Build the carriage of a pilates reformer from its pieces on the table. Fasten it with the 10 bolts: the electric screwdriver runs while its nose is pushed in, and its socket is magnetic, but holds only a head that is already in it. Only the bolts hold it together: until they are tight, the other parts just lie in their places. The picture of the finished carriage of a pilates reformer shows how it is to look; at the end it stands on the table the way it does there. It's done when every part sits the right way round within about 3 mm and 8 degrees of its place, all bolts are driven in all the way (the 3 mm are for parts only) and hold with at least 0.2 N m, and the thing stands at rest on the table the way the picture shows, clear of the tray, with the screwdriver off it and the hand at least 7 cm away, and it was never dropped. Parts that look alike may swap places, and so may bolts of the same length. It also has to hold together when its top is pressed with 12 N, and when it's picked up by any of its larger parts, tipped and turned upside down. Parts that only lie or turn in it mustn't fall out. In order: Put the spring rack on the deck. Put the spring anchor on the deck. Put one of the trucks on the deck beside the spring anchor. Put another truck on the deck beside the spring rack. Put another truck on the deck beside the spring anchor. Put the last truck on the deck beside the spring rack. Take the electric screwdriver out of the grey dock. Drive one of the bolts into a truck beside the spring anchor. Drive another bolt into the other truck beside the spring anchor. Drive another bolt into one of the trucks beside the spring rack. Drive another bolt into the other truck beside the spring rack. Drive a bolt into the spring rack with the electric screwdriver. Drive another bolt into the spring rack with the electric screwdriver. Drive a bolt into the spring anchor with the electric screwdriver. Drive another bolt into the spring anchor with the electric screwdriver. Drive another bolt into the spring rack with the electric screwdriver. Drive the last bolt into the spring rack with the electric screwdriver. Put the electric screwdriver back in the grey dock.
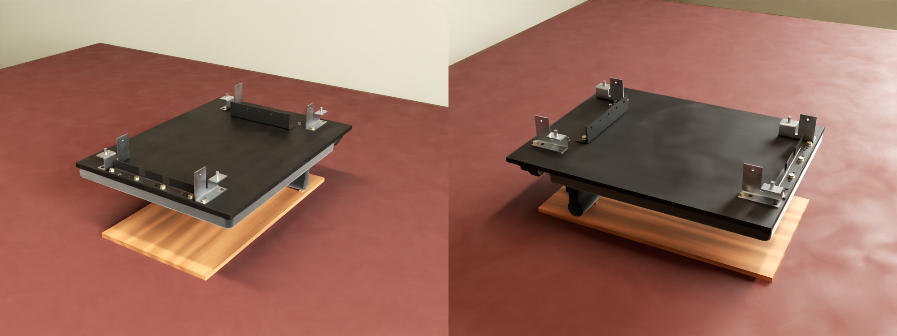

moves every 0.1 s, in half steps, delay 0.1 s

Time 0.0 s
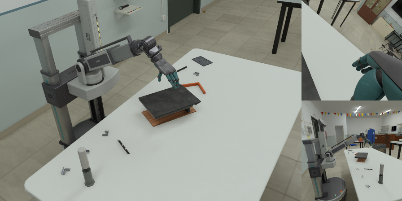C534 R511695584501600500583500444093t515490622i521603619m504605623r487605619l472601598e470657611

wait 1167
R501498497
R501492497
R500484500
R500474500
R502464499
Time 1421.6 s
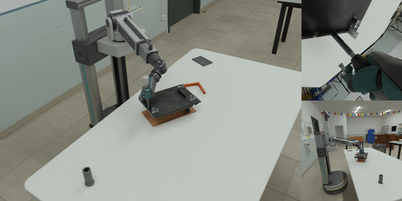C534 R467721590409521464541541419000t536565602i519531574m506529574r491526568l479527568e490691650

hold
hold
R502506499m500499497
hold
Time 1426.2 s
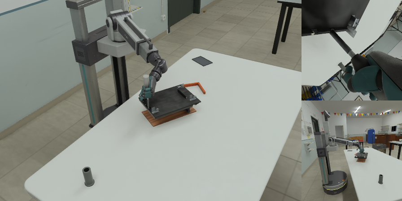C534 R467719590409520464541541419000t536565602i519531573m506529574r492526568l479527568e490689650

R496476498m500500497
R499464503
R504452511
R512458528
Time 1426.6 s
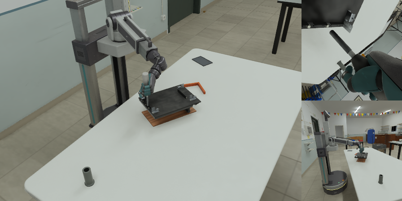C534 R467714590409520464541541419000t536565602i519531573m506529574r492526568l479527568e490685650

R516476548
R517488550
R513494539
R509498523
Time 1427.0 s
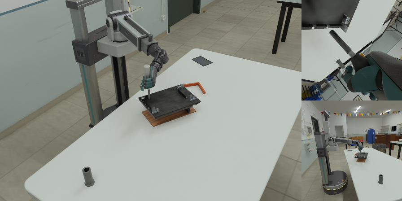C534 R470708598409520464541541419000t536565602i519531573m506529574r492526568l479527568e491680658

hold
Ri501498494
hold
hold
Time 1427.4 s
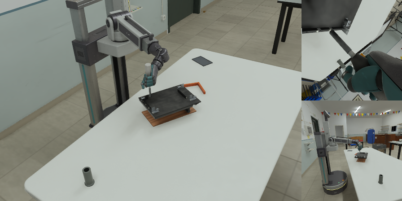C534 R470708601409519464541541419000t536565602i519531574m506529574r492526568l479527568e492680661

R502498499
hold
hold
Ri501499494
hold
Rr501501488
hold
Rt498505497
hold
hold
hold
Ri500499494
hold
Rr500501488
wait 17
Ri501498494
hold
hold
hold
hold
Rm499500498
hold
hold
Ri500498493
Rm500500498
hold
hold
Rm501500498
Ri500499494r500501488
hold
hold
hold
hold
hold
Rm500499497
hold
hold
hold
hold
Ri501499494
hold
hold
hold
Rm500500498
hold
hold
Rt497505498
hold
hold
hold
hold
hold
Rt497506496
Ri500498494
hold
hold
Rm500500497
Rt498505497
Rl503501485
hold
hold
hold
hold
hold
Ri501499494r500502488
hold
hold
hold
hold
hold
hold
hold
hold
hold
Rl504501485
hold
hold
hold
hold
hold
hold
hold
Rm500501498
Rt498505497
Rl503501485
hold
hold
Ri501498494m500500497
hold
Rm500499497
hold
hold
Ri500498493
hold
hold
Rr501501488
hold
hold
hold
hold
Rm500500498
Rr500501488
hold
hold
hold
hold
Ri501499494
hold
hold
hold
hold
hold
hold
hold
hold
hold
hold
hold
Ri500499494
B501501500
B505508500
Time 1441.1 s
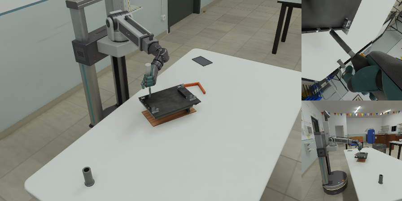C534 R470708601409519464541542419000t536565602i519532574m505529574r492526568l479527568e492680661

Rm500499498 B512520500
Rl502501485 B519532500
B525542500
B529547500
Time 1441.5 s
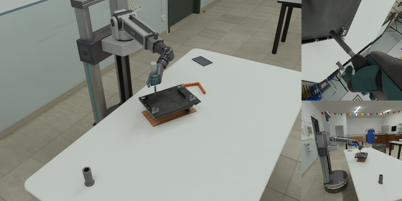C534 R481708606409520464541542419000t536565602i519532573m505529574r492526568l479527568e500680664

Rm500500497l502501486 B530549500
Rl503501486 B529547500
B525541500
B519531500
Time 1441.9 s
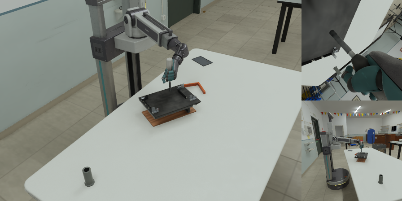C534 R503708616409519464541542419000t536565602i519532573m505529574r492526568l479527568e521680674

B511518500
hold
Ri501498494
hold
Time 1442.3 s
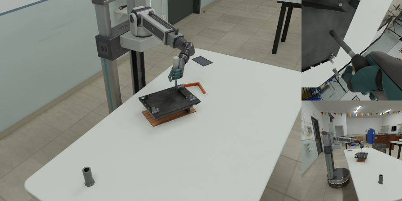C534 R509708619409519464541542419000t536565602i519532573m505529574r492526568l479527568e531680678

Rl503501485
hold
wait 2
Rt498505497
hold
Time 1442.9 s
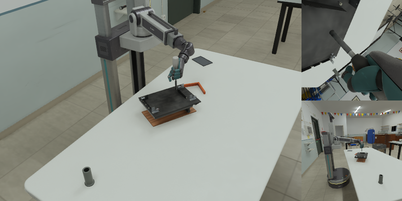C534 R509708619409519464541542419000t536565602i519531574m505529574r492526568l479527568e531680678

hold
Rl504501485
hold
hold
hold
Rl503501485
hold
Ri500499493
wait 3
Rr500502488
hold
Rm500501498
hold
R503498501
R512496505502498499500
R528492512504496500500
R545488522506494503500i501498494
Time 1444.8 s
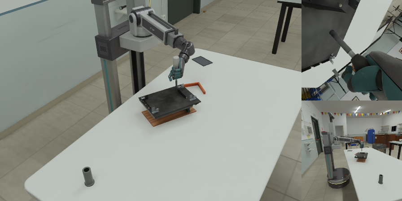C534 R511707619409519464541542419000t537565602i519532573m505529574r492526568l479527568e531680679

R562484531509494504500m500500498
R575484542512492505500
R584488553513488506500
R584494562515488505500m501499497
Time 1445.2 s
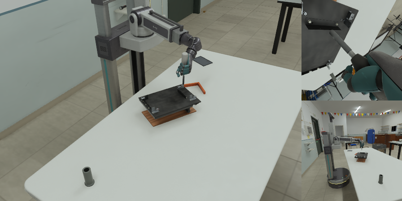C534 R525704627411518459544549425000t537565602i519531574m505529574r492526568l479527568e540676684

R582496566516488507500
R581500569516488507500
R580504571515488505500
R579506572515488505500
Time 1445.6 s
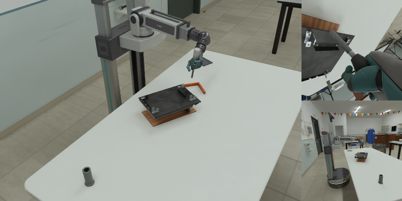C534 R542704641414517452548559435000t537565602i519531574m506529574r492526568l479527568e553674696

R575508574516488507500m500500498
R572512576516488507500
R570516577516488507500
R567520579515490505500m499500498
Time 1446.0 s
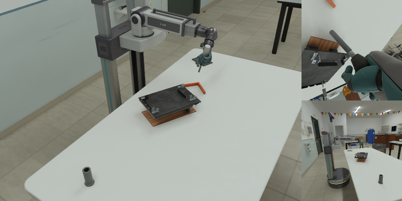C534 R558706657418517446550568446000t537565601i519531574m506529574r492526568l479527568e564674708

R566522582515490505500i500499494
R563524581516488507500
R560526583516488507500l503501486
R558528584515490505500
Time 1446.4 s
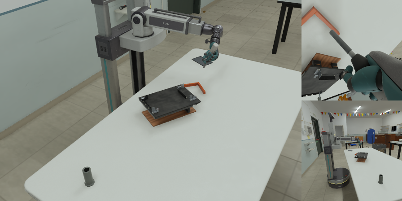C534 R572711674422518440550576458000t536565601i519532573m505529574r492526568l479527568e575676722

R555530584515490505500r500501488
R552530586515490505500
R550532587516488504500
R547534586516490504500m501499497
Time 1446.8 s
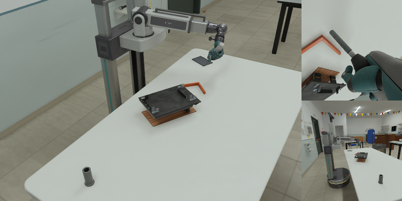C534 R584718693426519435548582469000t536565601i519532573m505529574r492526568l479527568e584680736

R547536586515490505500
R544540588515490505500
R541542587515490505500
R537542587515490505500m500500498
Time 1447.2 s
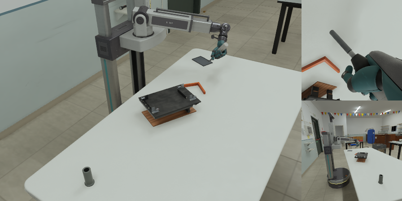C534 R594726712431522431546587481000t536565601i519532573m506528574r492526568l479527568e592685750

R535542588515490505500
R532544588514490504500
R530546589514490504500i501498494
R525548587514492504500
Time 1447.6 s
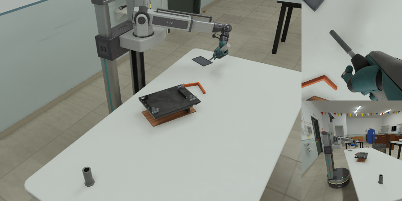C534 R601735731435524428543590492000t536565601i519532573m506529574r492526568l479527568e599691765

R522548586514492504500t497505498
R516546576512492505500
R512540565509494504500
R506530547507496500500
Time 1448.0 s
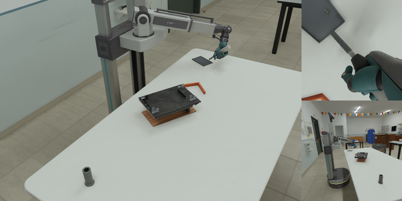C534 R606746748439526425539592501000t536565602i519531574m506529574r492526568l479527568e604699779

R504520530506498499500
R501510513
hold
hold
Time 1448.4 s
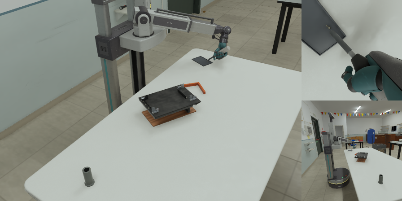C534 R606750754440528425538592504000t536565602i519531574m506529574r492526568l479527568e605702785

hold
Rt498505496
R500498500502500499500
Rm499501498
hold
R501498497502500499500
Rl502500485
Rt498504498i500499494m500500498
